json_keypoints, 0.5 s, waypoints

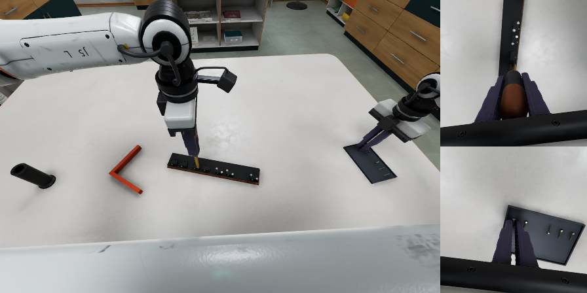R 454 -543 17, 0 0 -100, -96 -29 0, 7. L 393 54 162, 0 0 -100, -100 0 0, 32. Base. Camera 141 -3 522, 56 -3 -83, -5 -100 0
{"right": {"points": [454.0, -543.4, 136.5, 467.2, -539.6, 16.6, 441.6, -547.3, 16.5]}, "left": {"points": [393.3, 54.6, 281.8, 367.3, 54.5, 161.8, 419.1, 54.5, 161.8]}, "base": [0.0, 0.0, 0.000]}

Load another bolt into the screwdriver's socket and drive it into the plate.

{"right": {"points": [453.9, -543.6, 134.0, 464.0, -540.8, 14.1, 444.9, -546.5, 14.0]}, "left": {"points": [393.3, 54.6, 282.0, 372.2, 54.5, 162.0, 414.3, 54.4, 162.0]}, "base": [0.0, -0.1, 0.000]}
